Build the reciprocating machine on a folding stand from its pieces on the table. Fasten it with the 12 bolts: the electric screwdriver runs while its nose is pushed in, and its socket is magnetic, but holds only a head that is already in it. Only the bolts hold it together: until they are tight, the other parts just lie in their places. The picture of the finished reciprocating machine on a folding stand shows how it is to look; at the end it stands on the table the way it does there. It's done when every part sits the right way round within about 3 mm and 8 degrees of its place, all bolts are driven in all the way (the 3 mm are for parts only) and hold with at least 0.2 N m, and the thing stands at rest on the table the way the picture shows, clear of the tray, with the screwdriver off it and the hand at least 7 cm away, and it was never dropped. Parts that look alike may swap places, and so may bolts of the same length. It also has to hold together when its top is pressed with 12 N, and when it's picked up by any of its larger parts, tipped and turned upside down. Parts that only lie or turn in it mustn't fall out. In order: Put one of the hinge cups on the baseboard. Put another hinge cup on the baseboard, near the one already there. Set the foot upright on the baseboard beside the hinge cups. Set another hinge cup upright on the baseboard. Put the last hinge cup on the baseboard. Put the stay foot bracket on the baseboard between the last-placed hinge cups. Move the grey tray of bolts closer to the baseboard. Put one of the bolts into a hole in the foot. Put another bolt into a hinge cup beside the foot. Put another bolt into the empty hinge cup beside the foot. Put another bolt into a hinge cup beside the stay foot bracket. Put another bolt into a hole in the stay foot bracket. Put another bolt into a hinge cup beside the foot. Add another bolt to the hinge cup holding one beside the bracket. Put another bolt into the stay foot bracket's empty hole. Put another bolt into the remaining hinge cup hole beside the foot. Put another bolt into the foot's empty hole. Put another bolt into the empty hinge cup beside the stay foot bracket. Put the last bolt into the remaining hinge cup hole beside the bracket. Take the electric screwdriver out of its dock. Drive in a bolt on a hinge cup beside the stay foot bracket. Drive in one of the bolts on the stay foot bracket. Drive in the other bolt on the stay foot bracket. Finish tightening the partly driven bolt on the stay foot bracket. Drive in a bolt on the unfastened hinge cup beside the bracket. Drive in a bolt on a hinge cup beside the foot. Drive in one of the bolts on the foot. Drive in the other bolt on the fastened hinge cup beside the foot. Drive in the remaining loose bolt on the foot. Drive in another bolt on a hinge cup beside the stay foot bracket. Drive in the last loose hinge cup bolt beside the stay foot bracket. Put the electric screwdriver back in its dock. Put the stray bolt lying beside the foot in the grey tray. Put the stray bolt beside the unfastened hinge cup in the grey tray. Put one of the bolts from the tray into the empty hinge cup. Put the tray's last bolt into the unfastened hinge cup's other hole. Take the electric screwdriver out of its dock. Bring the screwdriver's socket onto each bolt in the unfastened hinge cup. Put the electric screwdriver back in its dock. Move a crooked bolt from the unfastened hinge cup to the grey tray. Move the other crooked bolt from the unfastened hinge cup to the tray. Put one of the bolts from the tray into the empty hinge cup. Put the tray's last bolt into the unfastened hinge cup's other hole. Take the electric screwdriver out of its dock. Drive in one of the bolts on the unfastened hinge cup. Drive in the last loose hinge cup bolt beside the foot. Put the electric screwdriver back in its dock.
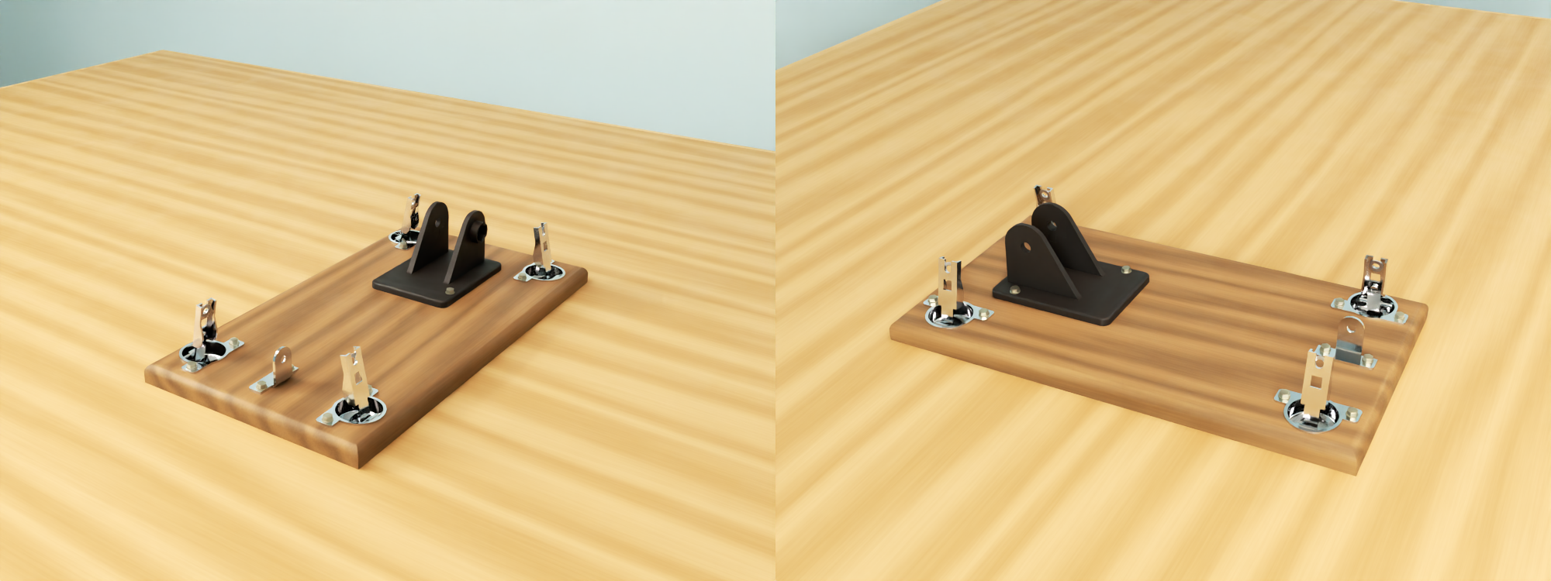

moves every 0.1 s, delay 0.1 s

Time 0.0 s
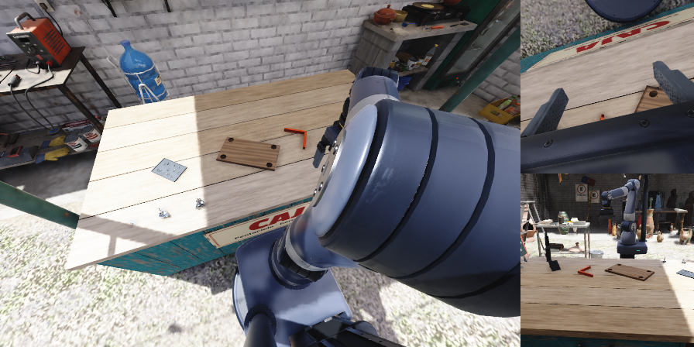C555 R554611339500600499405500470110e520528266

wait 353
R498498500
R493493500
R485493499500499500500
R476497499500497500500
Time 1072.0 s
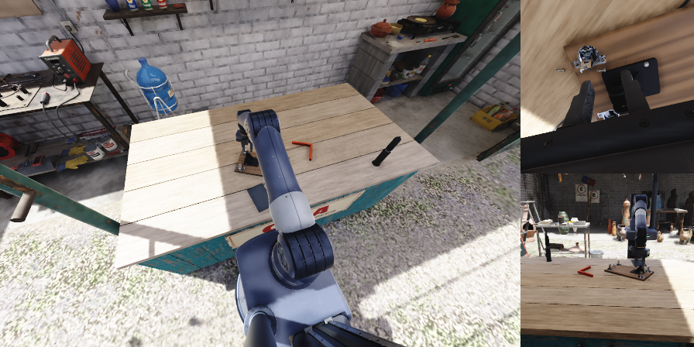C555 R485693426500600500598500480036e505589356

hold
hold
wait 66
R501500499500500500464
R501502499
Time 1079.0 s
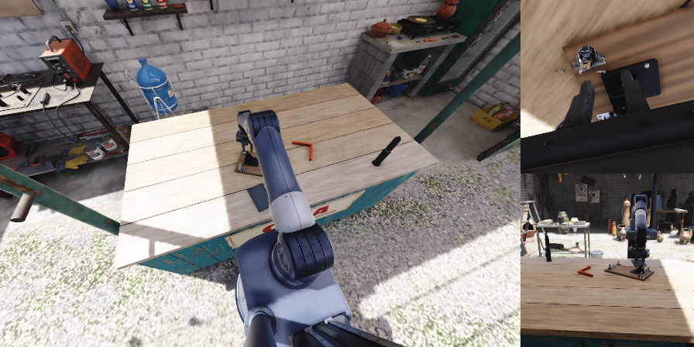C555 R485693426500600500598500480036e505590357

R500504499
R500505499
R500504499
R501504500
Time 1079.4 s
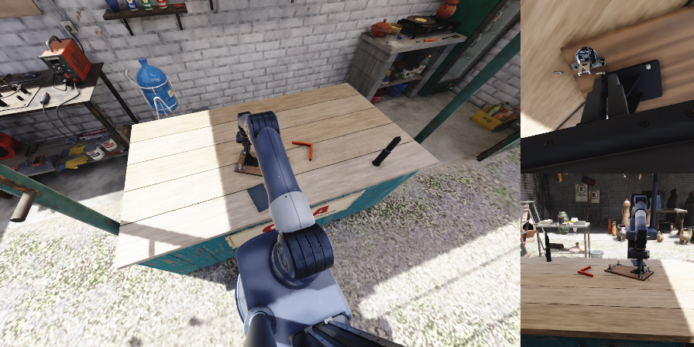C555 R485695426500600500598500480002e505591357

R501505500
R501505499
R500505499
R500505500
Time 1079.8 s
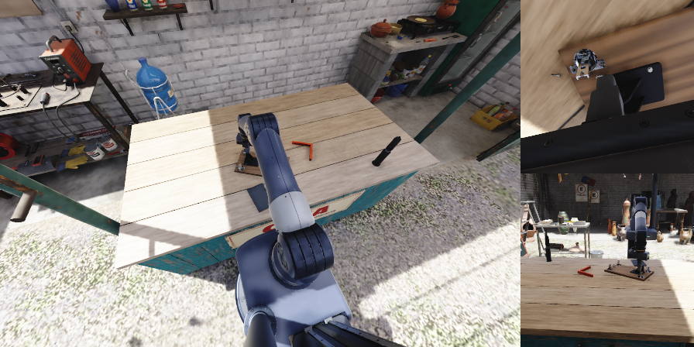C555 R485698426500600500598500480000e505593357

R500505500
R501504499
R501505499
R501505499
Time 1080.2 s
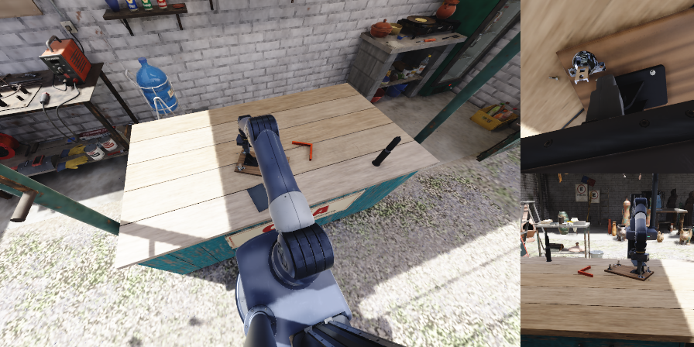C555 R485700426500600500598500480000e505595358

R500505500
R500504500
R501504499
R501502499
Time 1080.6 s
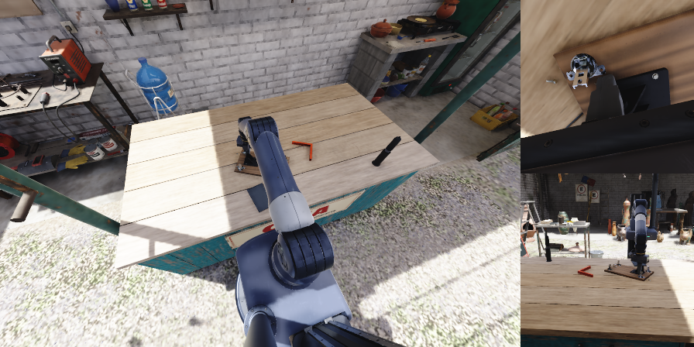C555 R485702426500600500598500480000e505597358

R501502499
R500502499
hold
R501501499
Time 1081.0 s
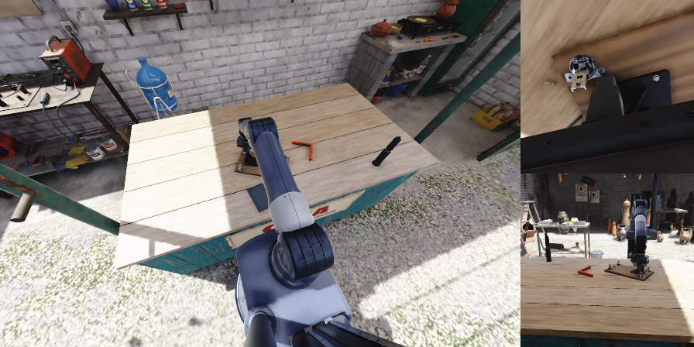C555 R485704426500600500598500480000e505598358

R502501499
R504501499
R506500499
R506500499
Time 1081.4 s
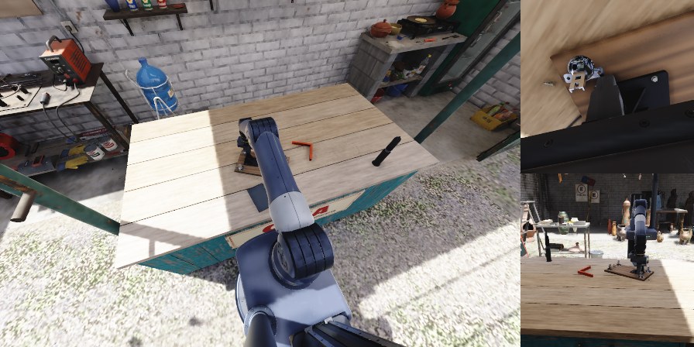C555 R486704426500600500598500480000e505598358

R506500500
R506499500
R507499501
R506499501
